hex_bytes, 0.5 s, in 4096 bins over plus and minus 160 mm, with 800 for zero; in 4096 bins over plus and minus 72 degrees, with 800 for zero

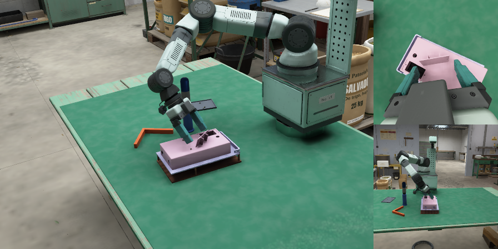R -26 737 1337, 49 82 -30, -52 0 -86, 90. Camera 854, -4 46 89, 100 8 0

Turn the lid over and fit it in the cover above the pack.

8008008A57F780080B0AE
